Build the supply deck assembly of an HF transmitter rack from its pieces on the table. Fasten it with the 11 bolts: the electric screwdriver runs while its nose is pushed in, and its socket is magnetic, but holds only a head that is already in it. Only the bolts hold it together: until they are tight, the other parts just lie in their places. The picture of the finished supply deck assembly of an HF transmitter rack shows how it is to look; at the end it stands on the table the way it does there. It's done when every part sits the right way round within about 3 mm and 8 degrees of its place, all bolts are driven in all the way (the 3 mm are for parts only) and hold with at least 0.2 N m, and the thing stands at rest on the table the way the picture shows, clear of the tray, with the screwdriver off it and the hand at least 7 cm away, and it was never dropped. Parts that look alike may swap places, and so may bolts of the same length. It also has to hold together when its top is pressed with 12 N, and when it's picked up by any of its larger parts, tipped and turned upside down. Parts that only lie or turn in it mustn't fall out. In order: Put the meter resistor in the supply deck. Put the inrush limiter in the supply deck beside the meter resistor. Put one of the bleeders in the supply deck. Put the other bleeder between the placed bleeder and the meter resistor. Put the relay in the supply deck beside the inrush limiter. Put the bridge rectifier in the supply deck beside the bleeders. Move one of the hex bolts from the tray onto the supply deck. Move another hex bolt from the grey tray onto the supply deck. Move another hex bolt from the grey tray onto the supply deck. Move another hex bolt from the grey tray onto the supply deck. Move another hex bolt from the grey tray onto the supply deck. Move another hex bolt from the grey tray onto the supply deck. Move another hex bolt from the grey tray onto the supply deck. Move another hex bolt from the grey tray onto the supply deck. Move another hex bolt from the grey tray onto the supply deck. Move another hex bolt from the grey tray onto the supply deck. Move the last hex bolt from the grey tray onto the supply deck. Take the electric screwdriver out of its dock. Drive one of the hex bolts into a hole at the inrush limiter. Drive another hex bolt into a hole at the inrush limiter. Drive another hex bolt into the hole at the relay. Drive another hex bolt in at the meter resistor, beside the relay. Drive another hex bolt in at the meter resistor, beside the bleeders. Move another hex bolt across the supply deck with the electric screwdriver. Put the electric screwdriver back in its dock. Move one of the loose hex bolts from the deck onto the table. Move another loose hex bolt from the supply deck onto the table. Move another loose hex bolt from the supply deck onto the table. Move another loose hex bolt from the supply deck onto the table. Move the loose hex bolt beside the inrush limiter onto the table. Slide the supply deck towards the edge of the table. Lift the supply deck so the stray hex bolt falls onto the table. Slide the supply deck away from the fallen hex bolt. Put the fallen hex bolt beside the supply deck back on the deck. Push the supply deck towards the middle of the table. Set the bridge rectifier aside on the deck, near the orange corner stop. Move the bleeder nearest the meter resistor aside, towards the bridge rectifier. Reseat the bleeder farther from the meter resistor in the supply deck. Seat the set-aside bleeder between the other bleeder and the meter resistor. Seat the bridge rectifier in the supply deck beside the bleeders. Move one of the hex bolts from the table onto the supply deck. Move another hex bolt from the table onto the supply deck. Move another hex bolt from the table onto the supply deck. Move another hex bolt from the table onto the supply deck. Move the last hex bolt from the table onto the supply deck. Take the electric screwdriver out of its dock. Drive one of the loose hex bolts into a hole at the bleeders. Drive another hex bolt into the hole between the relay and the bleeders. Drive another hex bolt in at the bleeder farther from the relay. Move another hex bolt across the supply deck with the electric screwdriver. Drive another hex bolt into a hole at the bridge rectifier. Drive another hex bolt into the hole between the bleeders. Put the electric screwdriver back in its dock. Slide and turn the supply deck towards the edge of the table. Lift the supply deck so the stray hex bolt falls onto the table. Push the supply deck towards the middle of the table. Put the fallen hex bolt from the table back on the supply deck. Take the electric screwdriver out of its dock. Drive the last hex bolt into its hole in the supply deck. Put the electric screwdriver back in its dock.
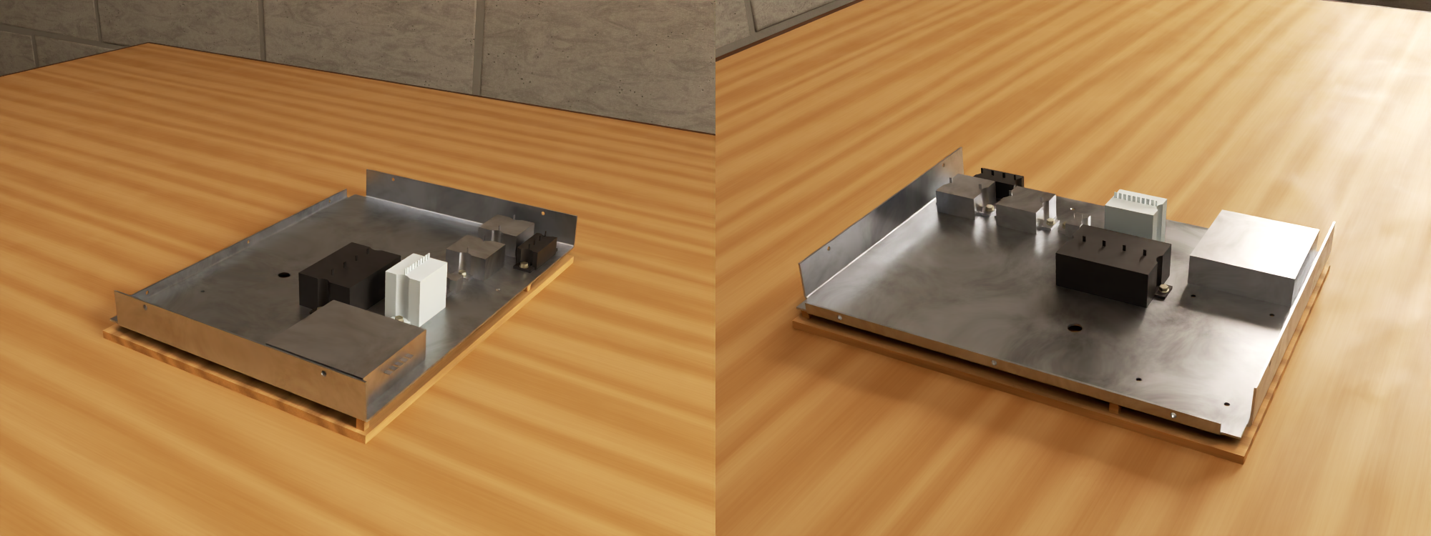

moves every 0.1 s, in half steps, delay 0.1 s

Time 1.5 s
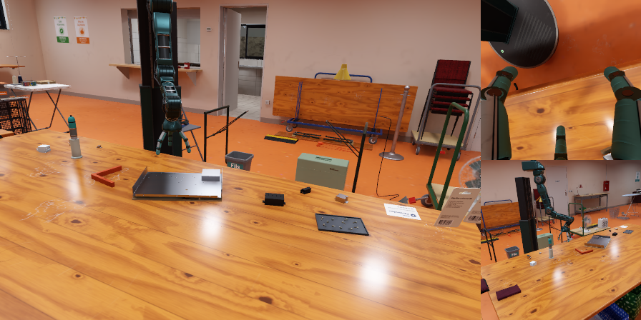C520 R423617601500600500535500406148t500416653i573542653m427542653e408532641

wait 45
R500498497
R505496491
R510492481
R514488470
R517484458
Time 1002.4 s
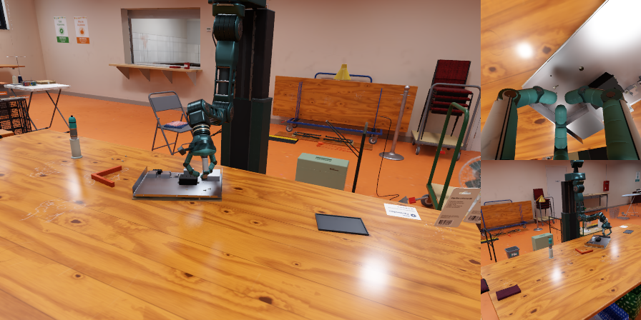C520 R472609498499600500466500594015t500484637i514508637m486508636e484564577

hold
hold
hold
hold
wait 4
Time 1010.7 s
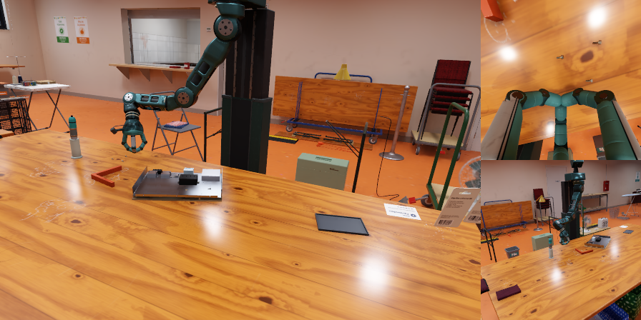C520 R382619583500600499472500596000t500492636i507504636m492504637e442552592

R502522499
R500510497
hold
R499500498
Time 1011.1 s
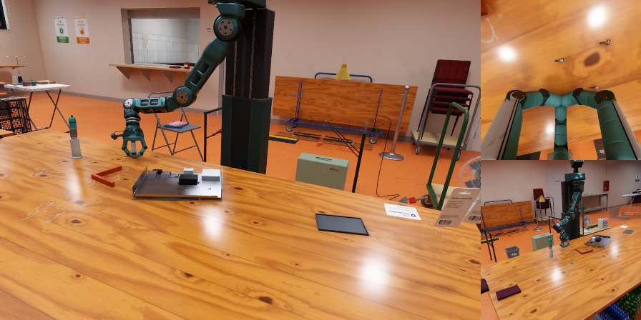C520 R382625583500600500472500596000t500493636i507504636m492504637e441551592

hold
R500500500
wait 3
R498502501
R498506501
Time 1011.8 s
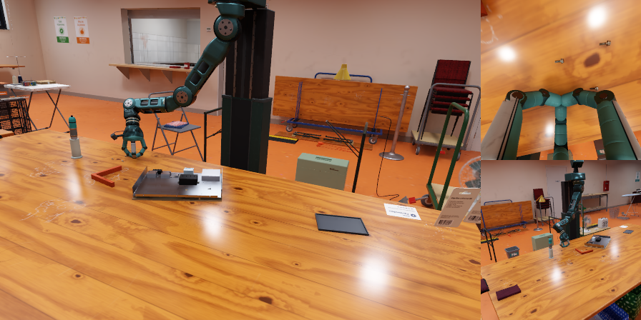C520 R382625583499600500472500596000t500493636i507504636m492504637e441551592

R500508500
R500508500
R500506500
Rt500501499i498499498m503498498
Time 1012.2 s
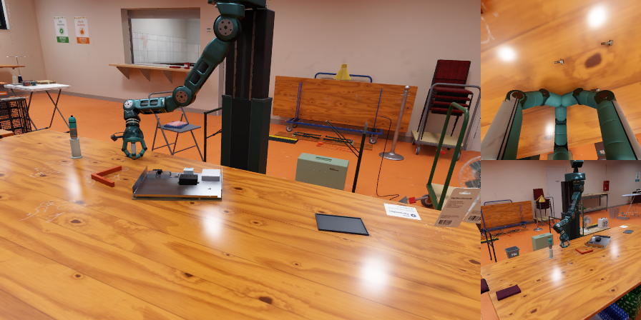C520 R382626583499600500472500596000t500493636i507504636m492504637e440550592

Rt500496499i503502499m498501499
Rt500492500i506504500m495503500
Rm494503501
Rm495503501
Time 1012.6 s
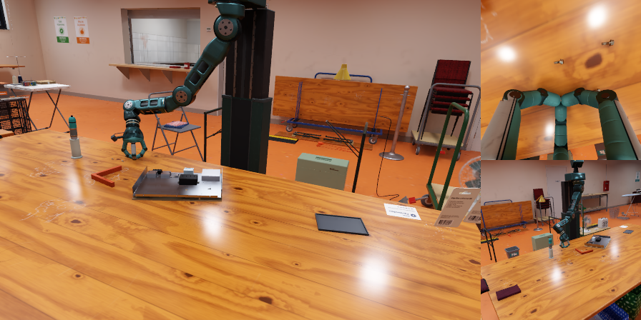C520 R382627583499600500472500596005t500489636i510506636m491505636e440550592

Rt500497501
Rm497502501
hold
hold
hold
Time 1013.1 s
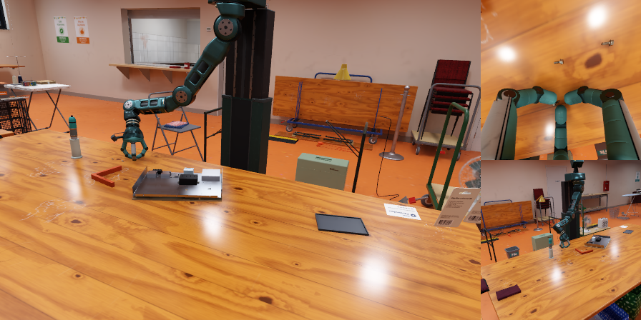C520 R382627583499600500472500596015t500484636i513508636m486508636e440550592

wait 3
Rt500500501
hold
R500498500
R500494500
R499482498m501500500
R499468498t500500499
R500456500
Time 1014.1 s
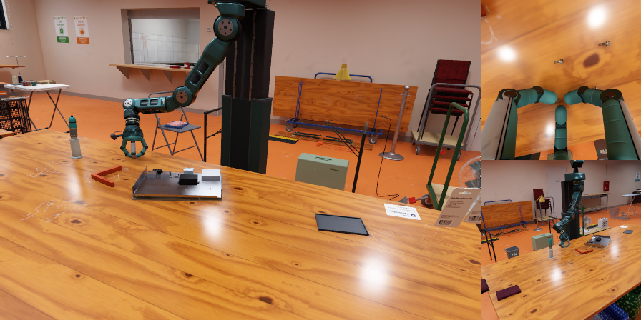C520 R382624583499600500472500596016t500484637i513508636m485508637e441551592

R500444500
R506440495
R520442486
R535454473500498497500
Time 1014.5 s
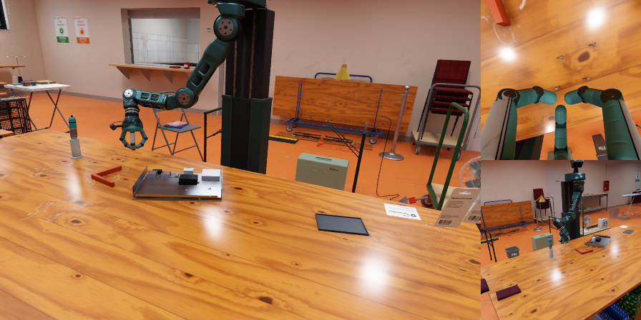C520 R383612582499600500472500596015t500484636i513508636m486508637e443552592

R548468460500496497500
R560484447500496500500
R571496436500494500500
R579504426499494498500
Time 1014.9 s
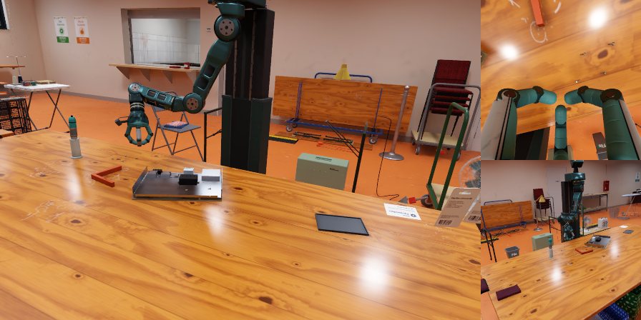C520 R394606573499600500470500595015t500484636i513508636m486508637e452557588

R581506422499494498500
R584506423500494500500
R584506425500494500500
R585504427499494498500
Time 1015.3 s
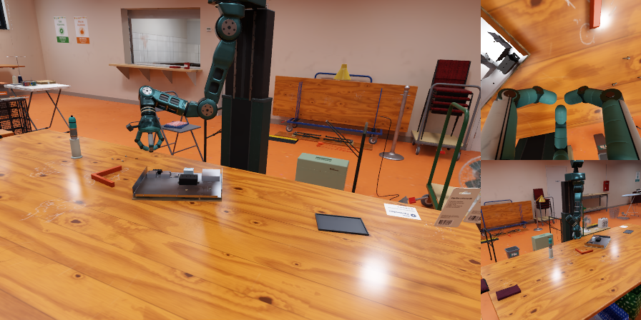C520 R411607557499600500465499594015t500484636i513508636m486508637e467562584

R585502430499492498500
R583502431
R583502431497494500500
R583502431497494500500
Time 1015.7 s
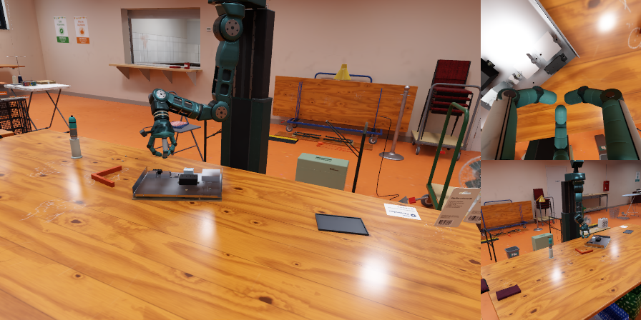C520 R429608542499600501461499592015t500484636i513508636m486508637e479564584

R582504432499492498500
R580504431499494498500
R580500428499494498500
R579500426497494500500
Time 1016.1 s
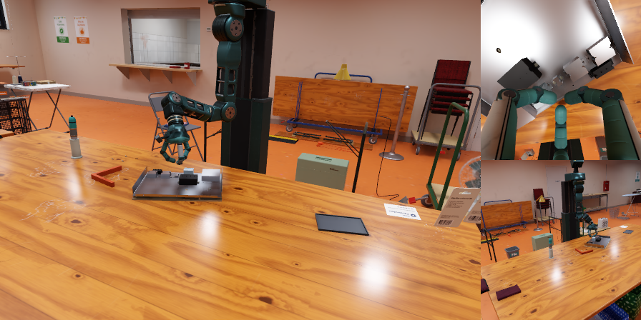C520 R446609527499600501457499590015t500484636i513508636m486508637e486565586

R581502425497494500500
R580502428499494498500
R579500432499494498500
R571498438499494498500
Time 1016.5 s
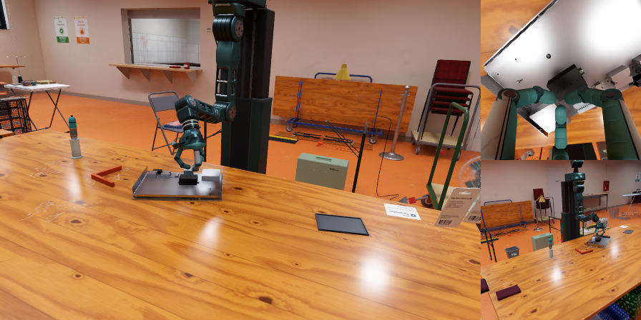C520 R463609512499600501453499588015t500484636i513508636m486508637e486565584

R562498443499494498500
R545500454
R530502470
R514502486
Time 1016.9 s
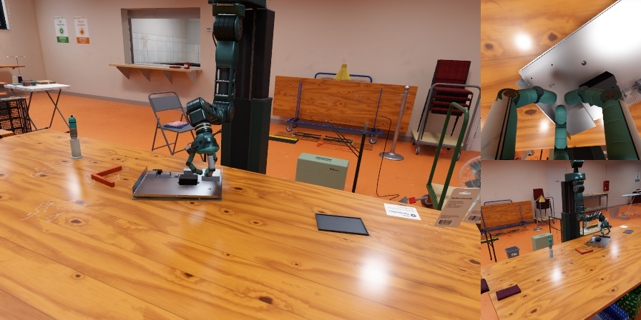C520 R475609501500600500450499586015t500484636i513508636m486508637e485564579

hold
R500500500
hold
R500500500500498500500
hold
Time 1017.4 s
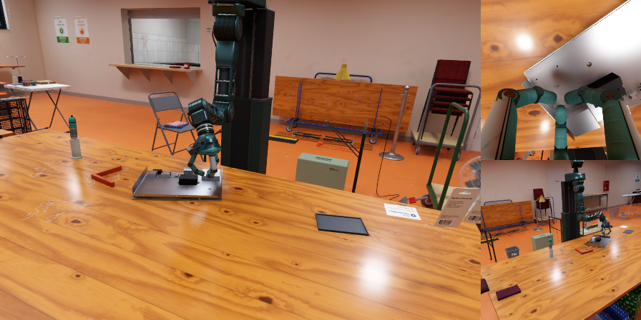C520 R476609500500600500450500586015t500484636i513508636m486508637e485564578

hold
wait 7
R500502500
R503508500
R504516499500502500500
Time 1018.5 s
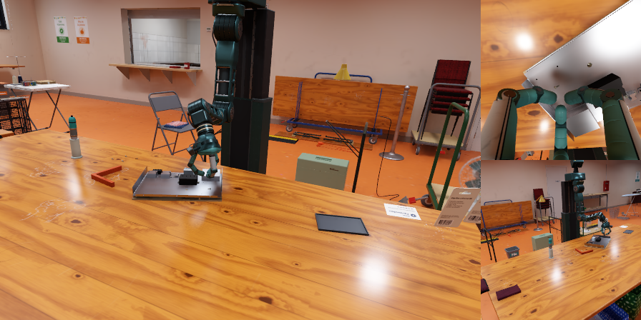C520 R476609500500600500449500586015t500484636i513508636m486508637e485564578

R503526500
R501534502498502501500
R503538503
R503540503500502500500
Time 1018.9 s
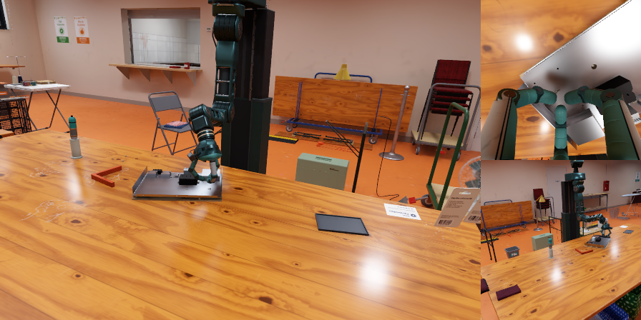C520 R477615500499600500450500587015t500484636i513508636m486508637e485564579

R503534500
R503528500
R503520500
R502514499
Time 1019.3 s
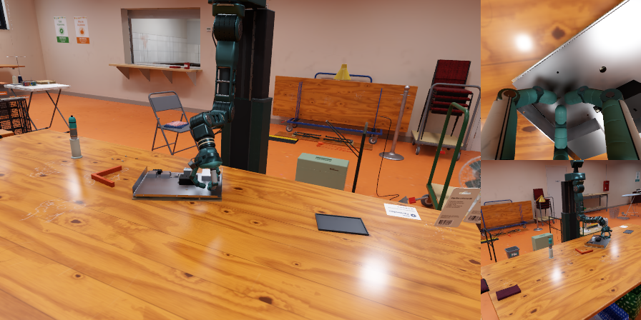C520 R477622501500600500451500587015t500484636i513508636m486508637e485564580

R500510500
R500506500
R500508500
R500508500500500500500t500504501i497498501m503498501
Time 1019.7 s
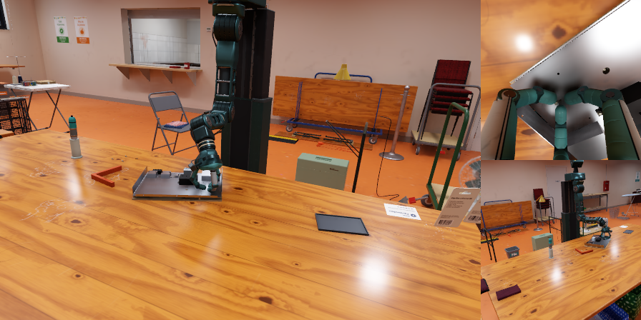C520 R477623501500600499451500587015t500484636i513507636m486508636e485564580

hold
R500508500500498500500t500504501i496498501m503498501
Rt500504501i496498501m504498501
R501508502502496499500t500504501i496498501m501499501
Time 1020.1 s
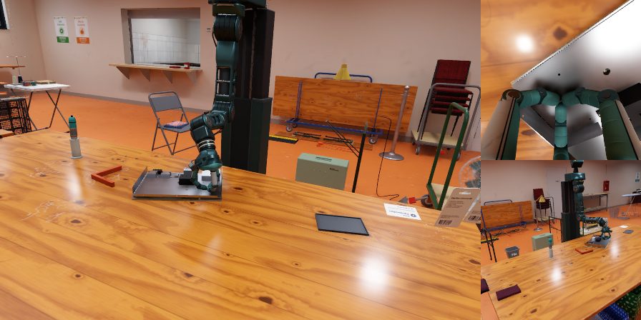C520 R477623500499600499450501587006t500489636i509505636m490506636e485564580

R498508501t500498501i496498501m499501501
Rt500499500i499500500m501500500
Rt500502499i497498498m504498498
Rt500505497i495497496m506496496
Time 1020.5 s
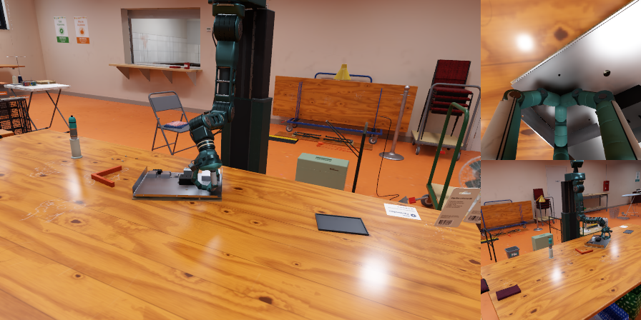C520 R477623500500600499449501586001t500490636i506503636m491505636e485564579

Rm506496496
Rt500504498
hold
hold
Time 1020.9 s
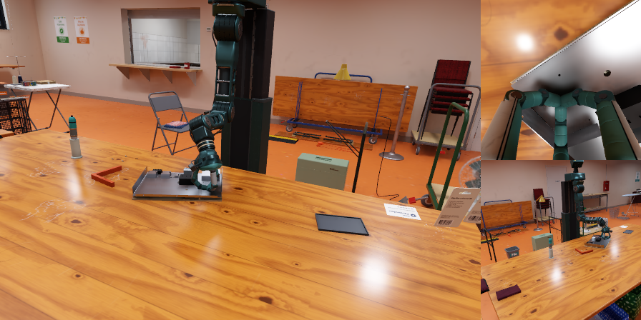C520 R477623500500600499449501586000t500492635i506503635m492505635e485564579

hold
R501504502
R500498503
R500490503
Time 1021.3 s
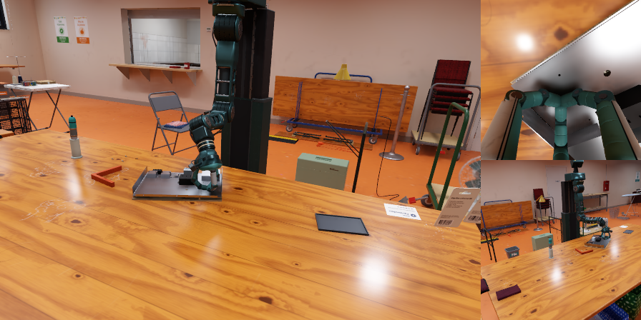C520 R477623500500600499449501586000t500492635i506503635m492505635e485564579

R500476500
R500464500
R500500500
hold
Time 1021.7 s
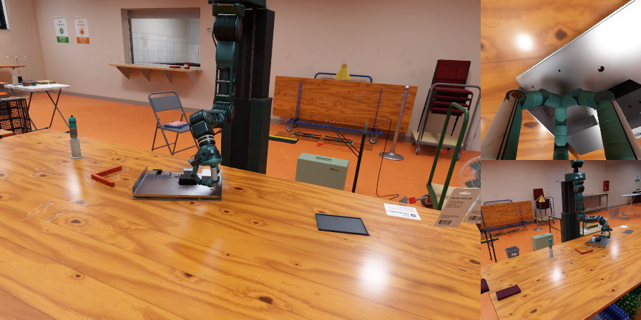C520 R477618500500600499449501586000t500492635i506504635m492505635e485564579

hold
hold
hold
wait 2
R500494500
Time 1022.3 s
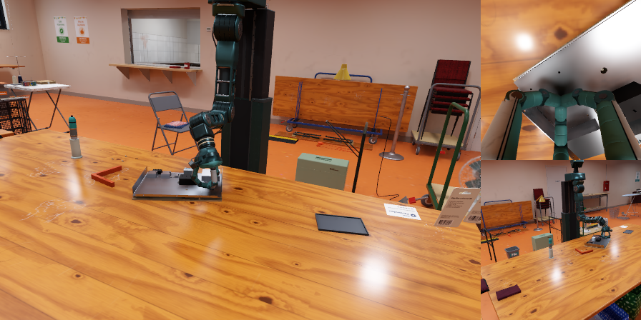C520 R477621500500600499449501586000t500492635i506504635m492505635e485564579

R498476501
R498458501
R500454500
R503458500
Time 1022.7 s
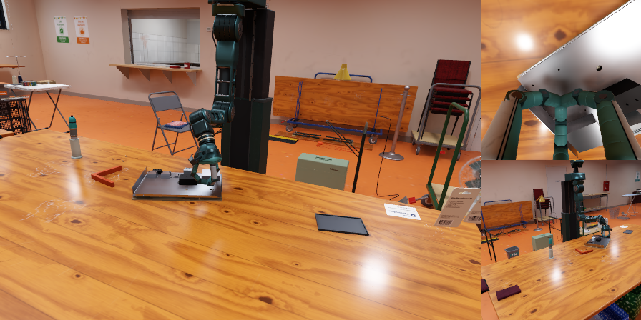C520 R477616501500600499449501586000t500492635i506504635m492505635e485564579

R503470500
R500482500
R498492501
hold
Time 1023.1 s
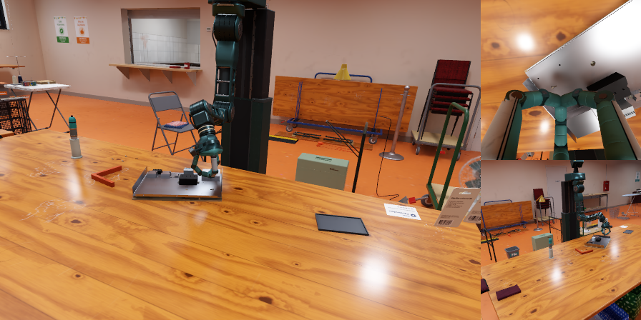C520 R477610501500600499449501586000t500492635i506504635m492505635e485564579

R500500500
hold
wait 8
R500504500500502500500
R500512500
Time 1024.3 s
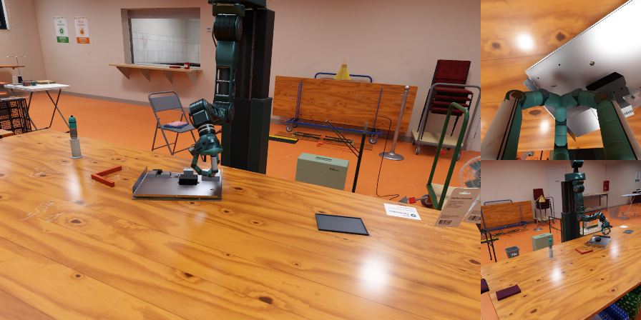C520 R477609501500600499449501586000t500492635i506504635m492505635e485564579

R504520499500504497500t500501498i497498497m504498497
R507528499499504493500t500496500i503502500m499501500
R509534498501506492500t500493501i507504501m495503501
R507538496499506493500t500493501i507504501
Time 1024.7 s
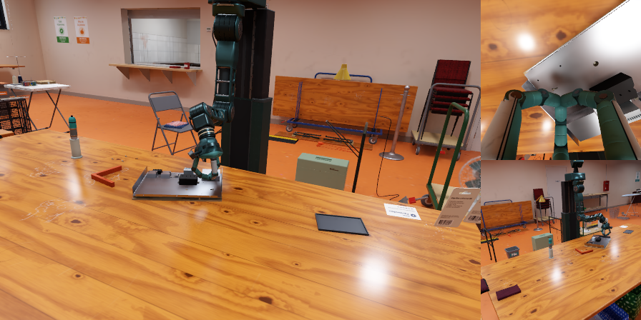C520 R478613500502600499451502587001t500491635i507504635m492505635e485564579

R506534498499504496500i505503501
R504532502500502497500
R501524502
R499518498
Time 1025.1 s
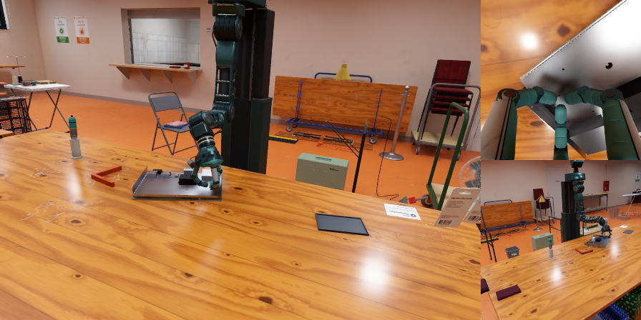C520 R479621500506600500454503589014t500484636i513508636m487508636e485564579

R499510498
R497506500
R498506501
R500506500t500502500i499500501m502499500
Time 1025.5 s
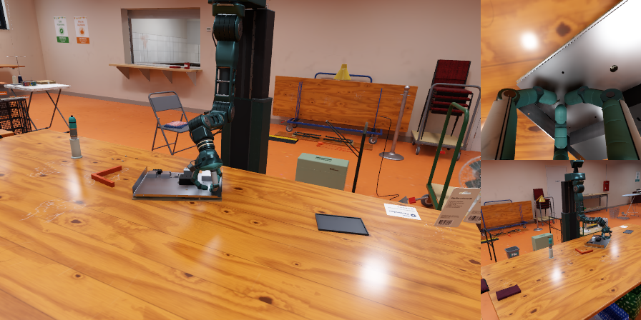C520 R479623500506600499454503589014t500484636i513507635m487508636e485564579

R500506500t500505500i497498501m504498500
R499506498500498500500
Rt500504501i497498502m504498501
R501504502502498499500t500504501i497499502m504498501
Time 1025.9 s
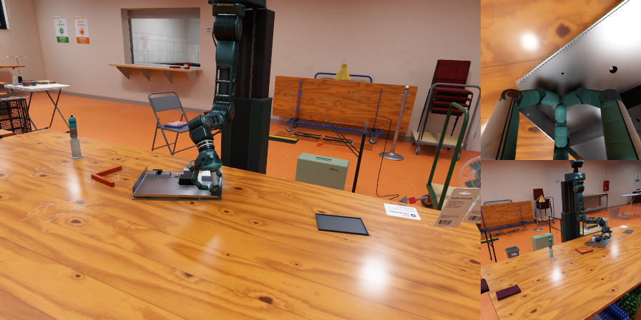C520 R479623500506600499454504589006t500488636i510506635m490506636e485564579

R501504502502496499500t500504501i497498502m504498501
Rt500504500i497498501m504498500
Rt500500499i500500501m501499499
Rt500502498i498499498m504498497
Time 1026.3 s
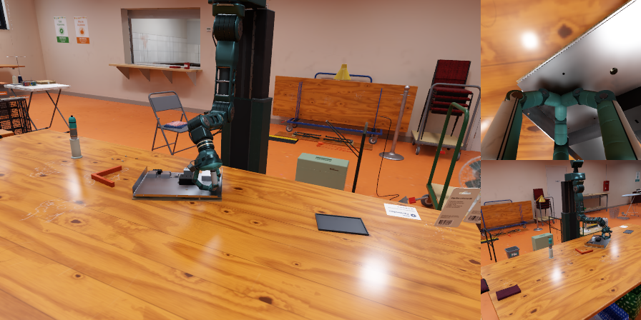C520 R479623500506600499452504588000t500492637i507504637m493504637e485564579

Rt500503497i496498496m505497495
Rm505497497
Ri497498498
hold
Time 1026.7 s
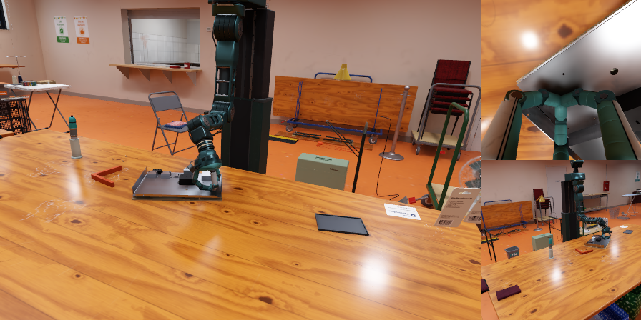C520 R479623500506600499452504588000t500492636i507504635m493504636e485564579

hold
R500504500t500503499
R500500500
R500492500
R500480500500500503500t500503498
R501466502499500506500i496498498
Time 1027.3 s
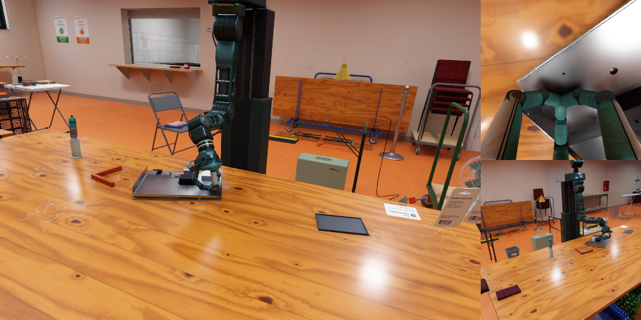C520 R479622500507600500452504588000t500492636i507504636m493504637e485564579

R501456502499500506500
R500456500501502507500
R499460498501502507500m505497496
R499470498
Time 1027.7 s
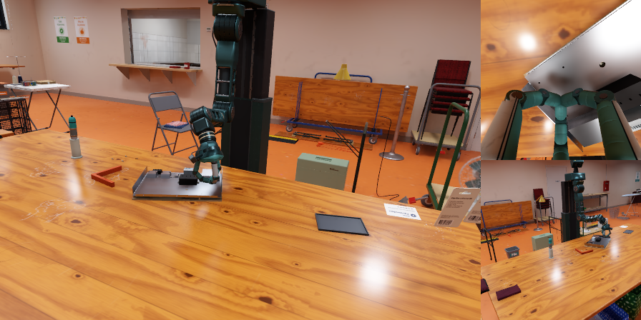C520 R479614500502600499452502588000t500492636i507504636m493504637e485564579

R500480500501500502500
R500490500501500502500
hold
hold
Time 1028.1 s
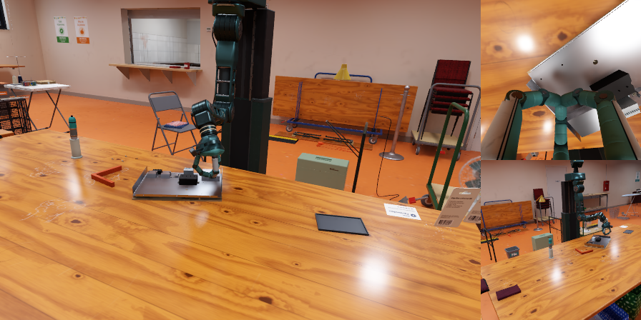C520 R479610500500600500453500588000t500492636i507504636m493504637e485564578

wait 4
R494500502
R485500510
R470500520500502500500
R456498529500504500500
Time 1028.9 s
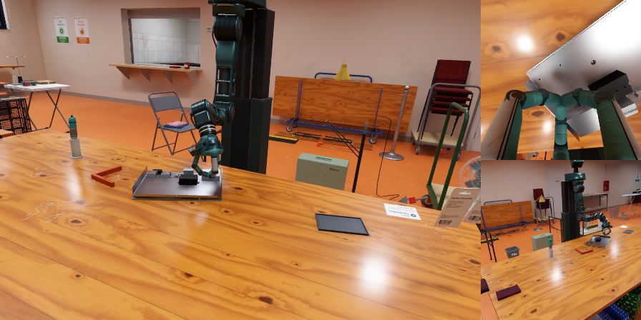C520 R477610500500600500453500588000t500492636i507504636m493504637e485564579

R440498540500504500500
R426500551500504500500
R419500559500506500500
R419498562501506502500
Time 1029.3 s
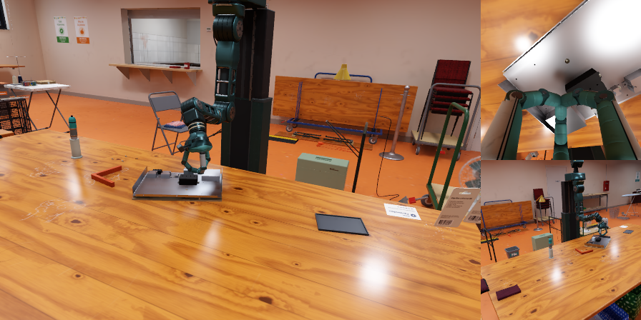C520 R465609509500600499455501589000t500492636i507504636m493504637e486565583

R416502565501506502500
R413506564501506502500
R411506561501506502500
R412504557501506502500
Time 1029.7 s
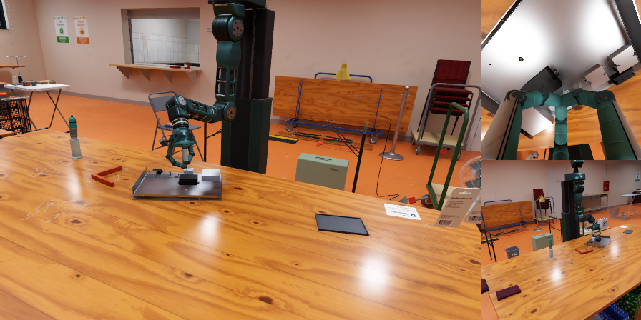C520 R448610522500600499459501591000t500492636i507504636m493504637e486565585

R412500557
R411500559503504500500
R414498559503506500500
R418498558501506502500
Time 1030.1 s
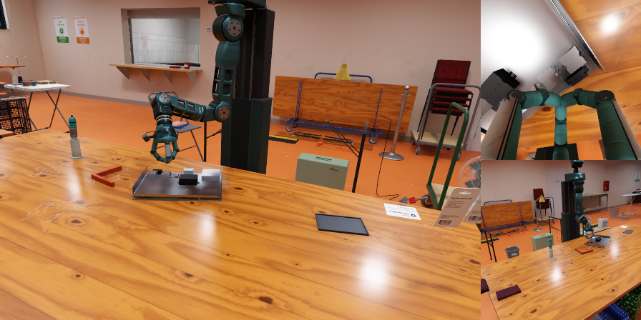C520 R429610535500600499462501593000t500492636i507504636m493504637e480564583

R419500559501506502500
R419502562503506500500
R419502562503506500500
R416500562501506502500
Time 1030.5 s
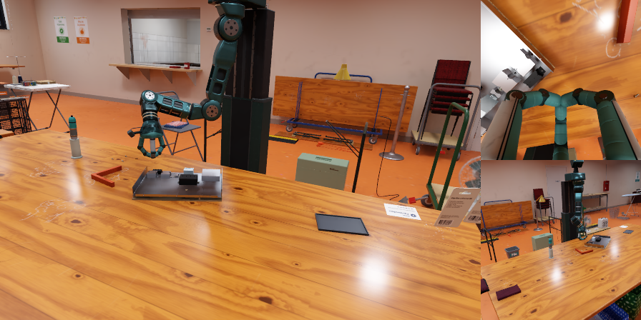C520 R412610548500600499467501594000t500492636i507504636m493504637e469563582

R418500561501506502500
R422502557501506502500
R434512549
R447524539501504502500
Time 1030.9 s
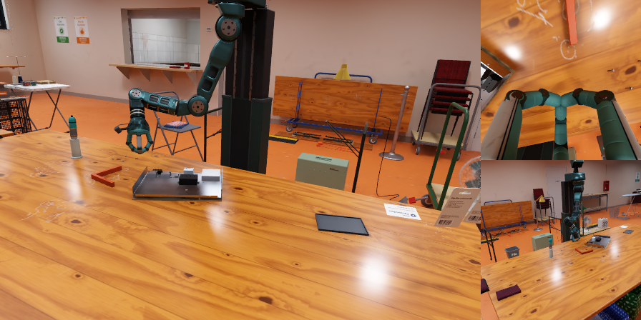C520 R395611560500600499471501596000t500492636i507504636m493504637e455558584

R463536528
R478546518
R489546509
R494542502
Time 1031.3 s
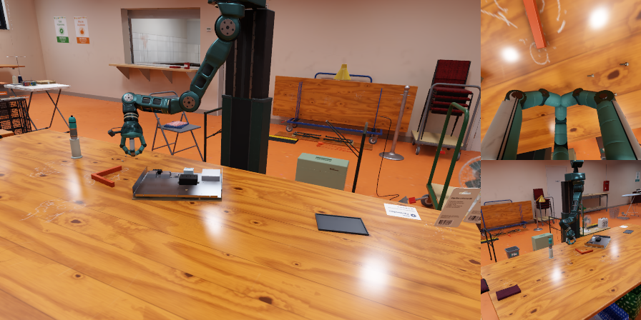C520 R387618567500600500472500596000t500492636i507504636m493504637e448555586

R496530501
R499518498
R502508499
R502504499
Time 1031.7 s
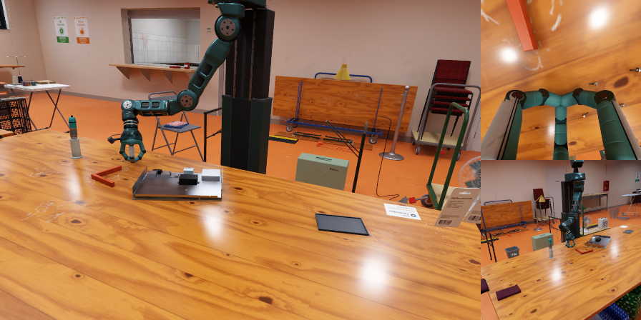C520 R386625567500600500472500596000t500492636i507504636m493504637e446554586

hold
hold
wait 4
R500502500
R502506499
